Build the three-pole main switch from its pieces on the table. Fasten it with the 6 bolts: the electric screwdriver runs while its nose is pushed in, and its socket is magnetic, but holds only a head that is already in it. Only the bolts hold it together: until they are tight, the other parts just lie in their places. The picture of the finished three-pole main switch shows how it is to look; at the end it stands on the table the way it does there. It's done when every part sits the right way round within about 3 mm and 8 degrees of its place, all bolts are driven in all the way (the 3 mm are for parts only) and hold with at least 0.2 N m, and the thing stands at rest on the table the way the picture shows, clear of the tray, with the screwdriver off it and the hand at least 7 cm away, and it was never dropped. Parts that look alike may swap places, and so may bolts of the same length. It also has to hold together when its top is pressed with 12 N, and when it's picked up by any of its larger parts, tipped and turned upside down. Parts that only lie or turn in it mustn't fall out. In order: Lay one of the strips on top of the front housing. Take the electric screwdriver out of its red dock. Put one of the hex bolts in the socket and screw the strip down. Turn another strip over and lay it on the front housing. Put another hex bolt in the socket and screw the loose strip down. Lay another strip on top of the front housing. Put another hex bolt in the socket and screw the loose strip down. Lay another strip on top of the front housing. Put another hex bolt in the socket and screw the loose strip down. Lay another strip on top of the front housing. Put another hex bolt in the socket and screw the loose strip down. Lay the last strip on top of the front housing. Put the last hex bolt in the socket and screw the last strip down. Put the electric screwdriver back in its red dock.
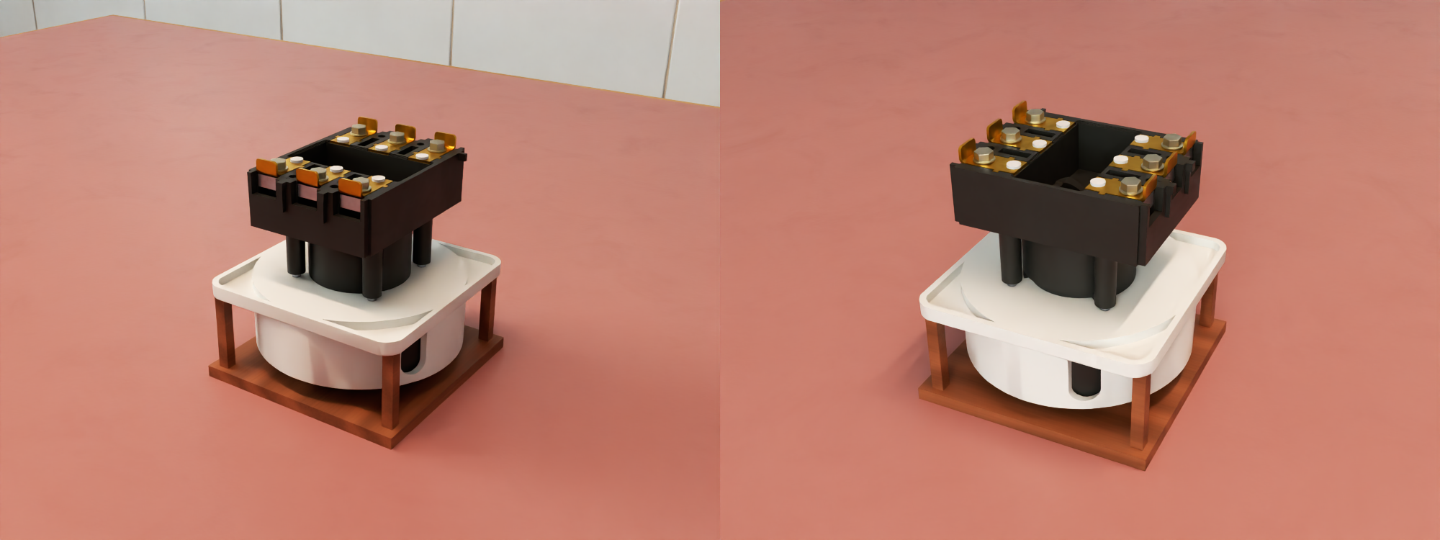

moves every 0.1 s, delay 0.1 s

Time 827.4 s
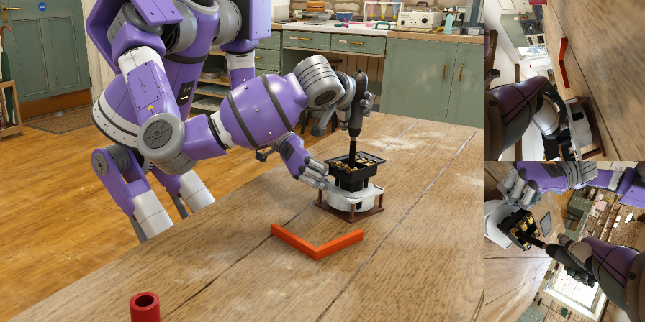C521 R573567493592535517478511597000t564596579i521534579m505529566r488529566e469573463 L552610502586548485516501599000t516459605i519450607m506455563r490457555e505606603

R501508499
hold
R501508500
hold
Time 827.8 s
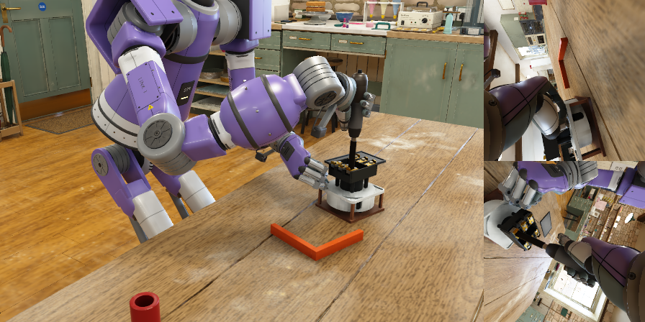C521 R573567493592535517478511597000t564597579i521534579m505529566r488529566e469573463 L552610502586548485516501599000t516459605i519450607m506455563r490457555e505606603

hold
R501508499
hold
hold
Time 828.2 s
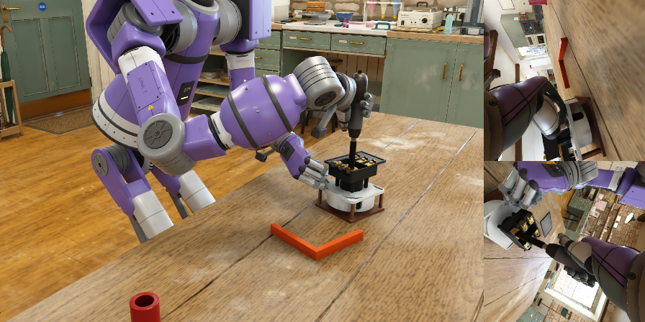C521 R573567493592535517478511597000t564597579i521534579m505529566r488529566e469573463 L552610502586548485516501599000t516459605i519450607m506455563r490457555e505606603

hold
hold
hold
hold
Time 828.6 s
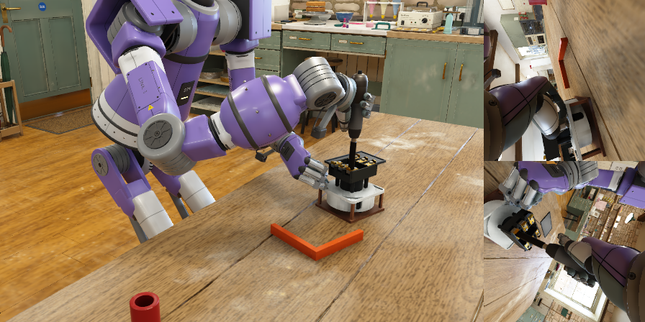C521 R573567493592535517478511597000t564597579i521534579m505529566r488529566e469574463 L552610502586548485516501599000t516459605i519450607m506455563r490457555e505606603

R501507500
hold
hold
hold
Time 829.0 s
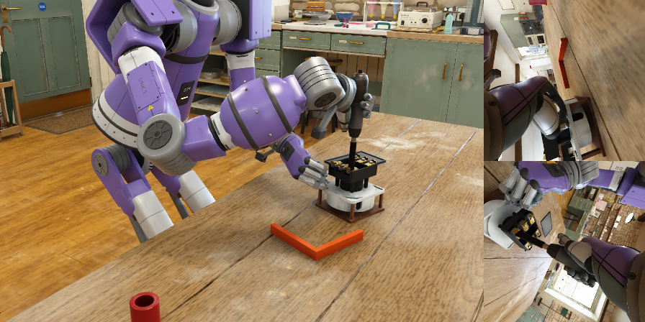C521 R573568493592535517478511597000t564596579i521535578m505530565r488530566e469574463 L552610502586548485516501599000t517459605i520450607m506455563r490457555e505606603

hold
hold
Ri500502500m500502502r501502501
R501505499i500500498m500501498r501502496
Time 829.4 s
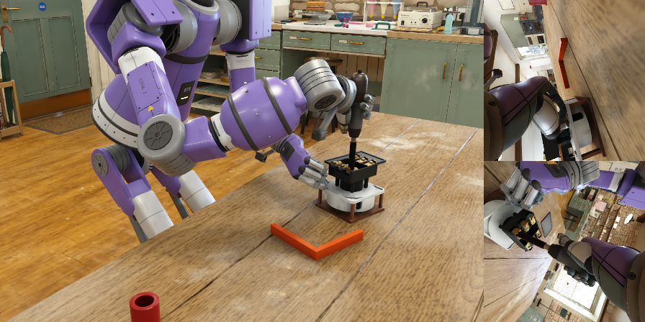C521 R573568493592535517478511597000t564596579i521534579m505530565r488530567e469574463 L552610502586548485516501599000t517459605i520450607m506455563r490457555e505606603

R500507499
R500508500i501502500m500502502r500502501
Ri501502500m500502502r500502501
Ri500499497m500501498r500501495
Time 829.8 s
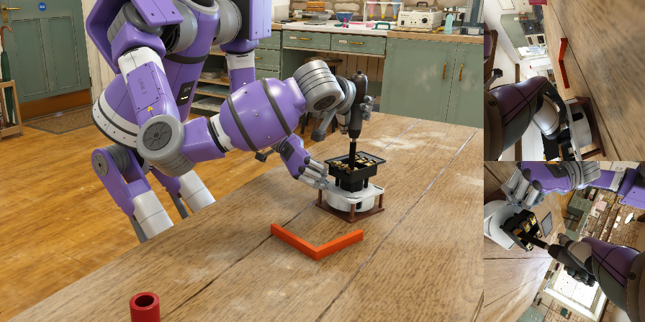C521 R573568493592534517478511597000t564596579i521535579m505530566r488530568e469574464 L552610502586548485516501599000t517458605i520450607m506455563r490457555e505606603

Ri500502499m500502501r501502501
Ri500502499r501502501
Ri500500498m500501499r501501498
Ri500501499m500502501r500502500
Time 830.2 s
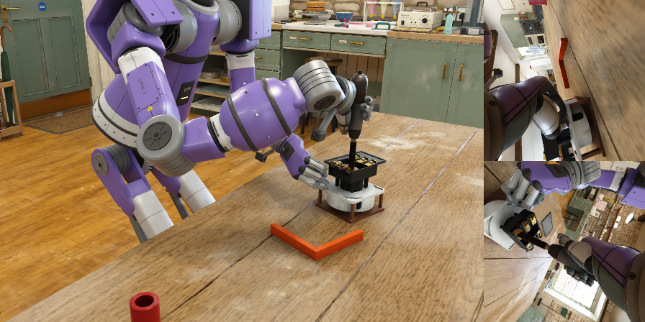C521 R573568493592534516478512597000t564596579i521536581m505531568r489531570e469574463 L552610502586548485516501599000t517458605i520450607m506455563r490457555e505606603

hold
hold
Rr500502500
R501505500i500501499e497500499
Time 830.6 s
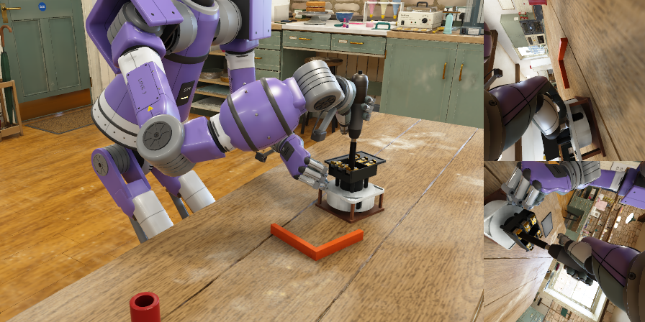C521 R573568493592535516478512597000t564596579i521537581m505531569r488532571e469574463 L552610502586548485516501599000t517458605i520450607m506455563r490457555e505606603

R501503500
R500501500i500497494m501499494r500499490
R500500500
R500498499
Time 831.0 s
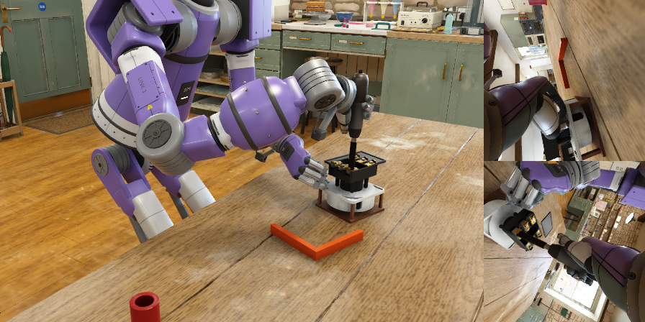C521 R573568493592535517478512597000t564596579i521536581m505531568r488532570e469573463 L552610502586548485516501599000t517458605i520450607m506455563r490457555e505606603

R500497499
R501495499r500502496
R500493500i500500498
R500492500
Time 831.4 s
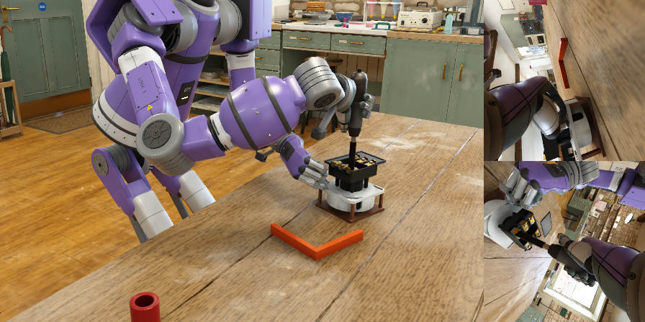C521 R573567493592534517478511597000t564596579i521534578m506530565r488530567e469573463 L552610502586548485516501599000t517459605i520450607m506455563r490457555e505606603

R500496499
R501496499
R501495499
R501495499
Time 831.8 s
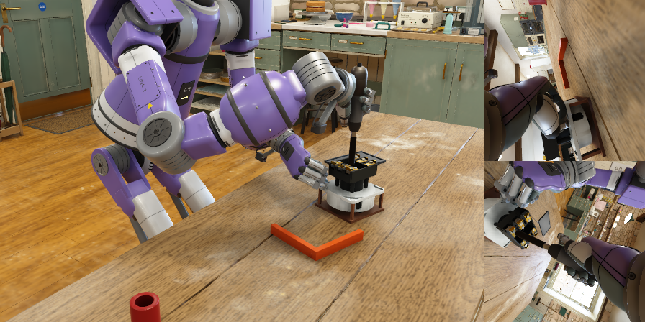C521 R573564493593534517478511597000t564596579i521534578m506529565r488530567e469572462 L552610502586548485516501599000t517458605i520450607m506455563r490457555e505606603

R500495499
R500495500
R500495500
R501497499
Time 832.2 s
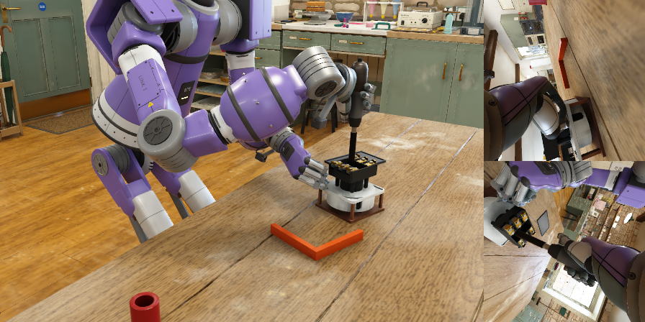C521 R573562493593534517478511597000t564596579i521534578m506529565r488530567e470571462 L552610502586548485516501599000t517458605i520450607m506455563r490457555e505606603

R501498499
hold
hold
hold
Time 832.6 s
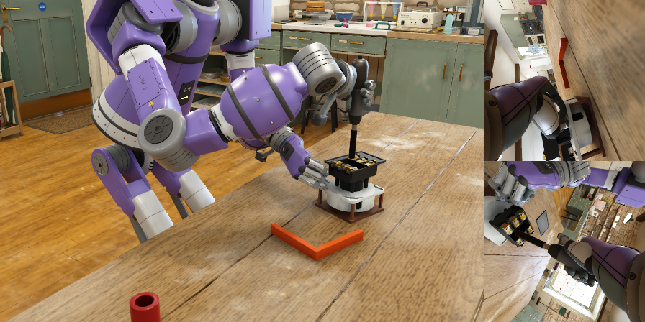C521 R573561493593534517478511597000t564596579i521534578m506529565r488530567e470571461 L552610502586548485516501599000t517458605i520450607m506455563r490457555e505606603

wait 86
R500500499
R497494495500501501500 L501507501e504500502
R492487490 L502505501e509499502
R482485479500505501500 L502503500e510499502
R473488468500510500500 L501501501e510499502
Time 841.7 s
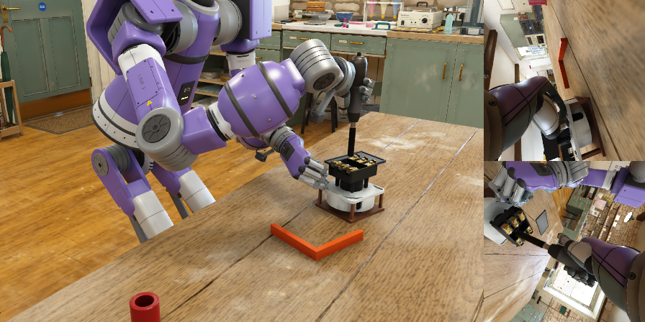C521 R571558491593534516479511597000t564596579i521534578m506529565r488530567e469570460 L552610502586549485516501599000t517458605i520450607m506455563r490457555e507606603

R468493464500512500500 L501499501e510499501
R467495463500513500500 L500497500e511498501
R467497463500513501500 L495492502i502508495e511498500
R466499462500513501500 L490487505i502507495
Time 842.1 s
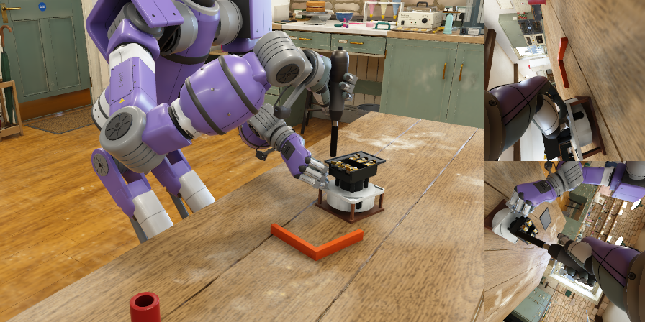C521 R558555475594534500496511599000t564596579i521534578m506529565r488530567e452568455 L552610502586549486516500599000t517458605i519450607m506455563r490457555e511605603

R466499462500513501500 L491481514t502492496r500500501
R468499464500512500500 L495478525m500500501
R468500463500513500500 L508482535e503497528
R467500462500513501500 L521490539
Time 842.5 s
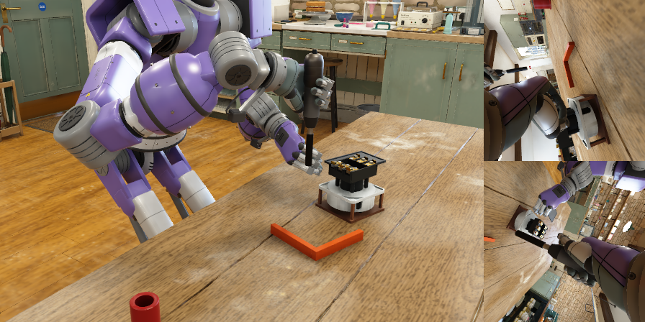C521 R544554458592534482515511598000t564596579i521534578m506529565r488530567e434565454 L549602508586549485517500599000t517458606i519450607m506455563r490457556e513605606

R467500461499513501500e460484505 L529494539
R468501463499512501500 L531496537
R468502462500513501500 L533496536
R467502460500513500500 L533496536
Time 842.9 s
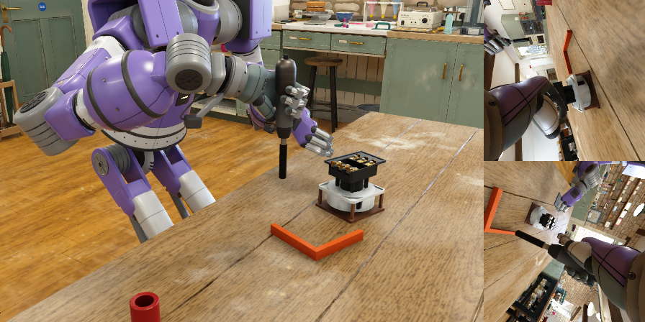C521 R530554441587534465533512594000t564596579i521534578m506529565r488530567e417559456 L559598525586549485517500599000t517458606i519450607m506455563r490457556e519600623

R467501461500513500500 L533495534
R467502461500513501500 L534496534
R467503461500514501500 L535495534
R467503461500514501500 L535496533t502493496
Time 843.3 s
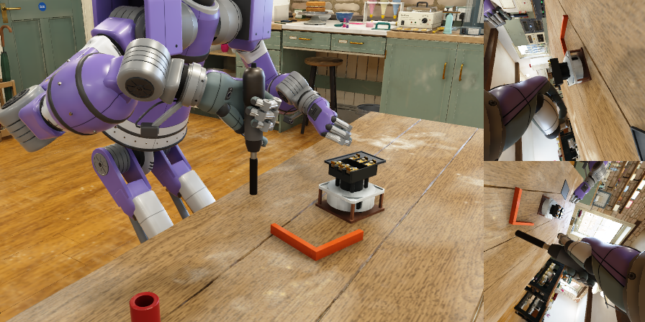C521 R516555424580534450549512586000t564596579i521534578m506529565r488530567e409560460 L573597539586549485517500599000t517458606i519450607m506455563r490457556e528589641

R467504461501514501500 L533500531
R467504461501514501500e491503507 L530505528
R468505461500514501500 L520509519
R468504461500514501500 L510512510
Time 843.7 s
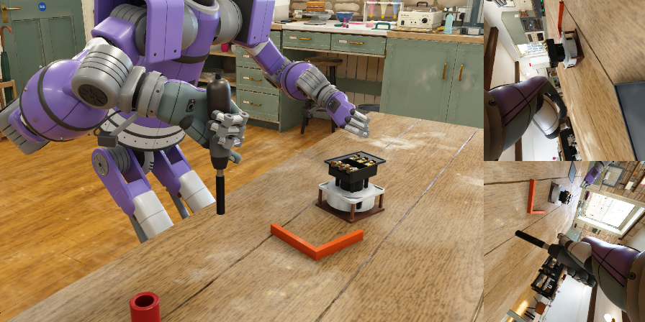C521 R502556407568534435565512575000t564596579i521534578m506529565r488530567e405563464 L587596553586549485517500599000t517458606i519450607m506455563r490457556e533573655

R468504461500515501500 L503509503
R468506461500515501500
R468507462500515500500e496498501 L500501500
R469509463501515500500
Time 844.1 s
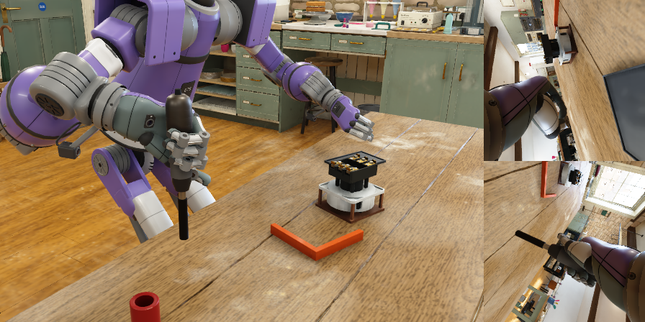C521 R488558390553534422579513560000t564596579i521534578m506529565r488530567e404563465 L589600555586549486516500599000t517458606i519450607m506455563r490457556e532573657

R473515467501513501500
R480519474500510501500
R489525485
R496527495500502500500
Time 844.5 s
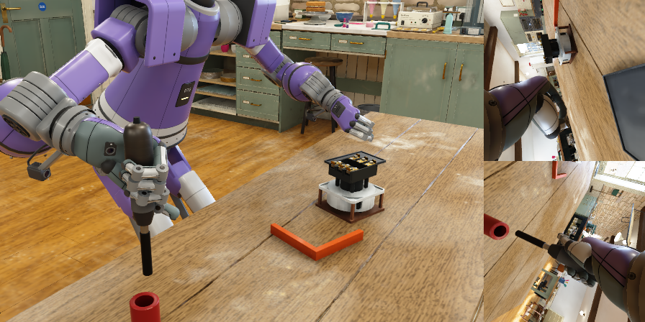C521 R476565375539534414589512545000t564596579i521534578m506529565r488530567e403564465 L589600555586549486516500599000t517458606i519450607m506455563r490457556e532573657

R499529500
R500528501
R500528501
R500528501
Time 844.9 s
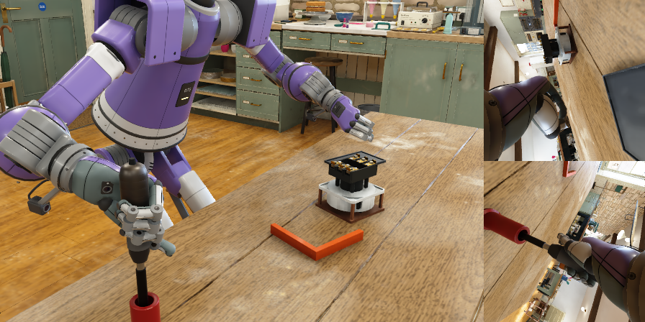C521 R475577374537534413589512543000t564596579i521534578m506529565r488530567e405569468 L589600555586549486516500599000t517458606i519450607m506455563r490457556e532573657

R500526501501500500500
R500521501
R500514501
R500510500
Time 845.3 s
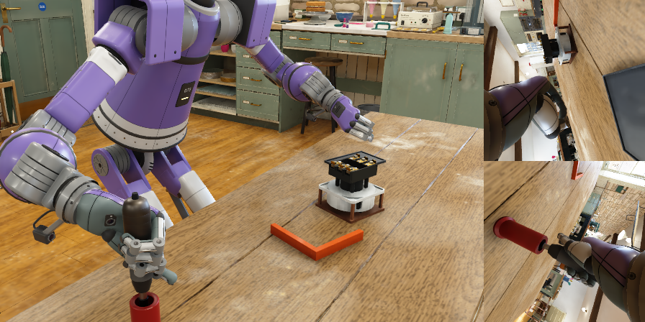C521 R475588374537534414589512543000t564596579i521534578m506529565r488530567e408574470 L589600555586549486516500599000t517458606i519450607m506455563r490457556e532573657

R500507500
R500506501
R500506501
R500506500
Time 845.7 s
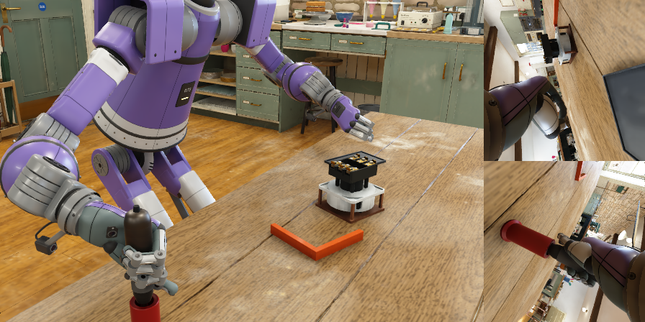C521 R475591374537534414589512543000t564596579i521534578m506529565r488530567e409576471 L589600555586549486516500599000t517458606i519450607m506455563r490457556e532573657

hold
hold
hold
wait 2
R499501502
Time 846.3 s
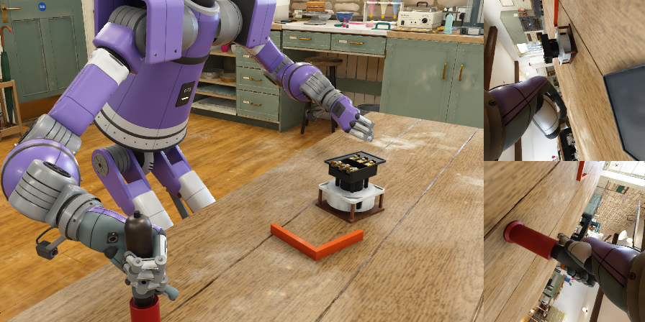C521 R475593374537534414589512543000t564596579i521534579m506529565r488530567e409576471 L589600555586549486516500599000t517458606i519450607m506455563r490457556e532573657

R498501503i501504500m500504503r500504501
R498501506i501507497m500511507r500510502
R498501506i501519505m500525522r500518514
Ri501524513m499532531r499528525
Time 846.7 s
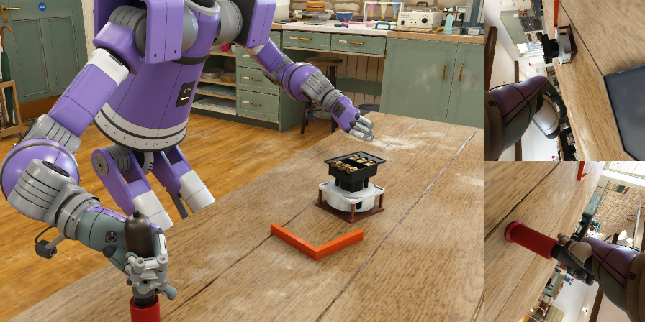C521 R474593374537533413589512543000t563597579i522540582m505535571r488535572e409577472 L589600555586549486516500599000t517458606i519450607m506455563r490457556e532573657

Ri500522511m501531524r499526519
Rt501498502i501518506m500521514r499520512
Ri502513501m500507504r500508504
Ri501509503m500503503r500503504
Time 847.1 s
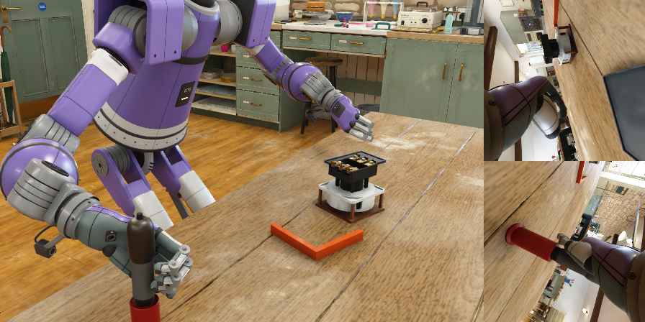C521 R474593375538534414589512544000t564596580i522567596m505569602r488565596e408577472 L589600555586549486516500599000t517458606i519450607m506455563r490457556e532573657

Ri501512507m500514508r499512509
Ri500508506m500514508
Ri500506505m500511506
Rr500503501
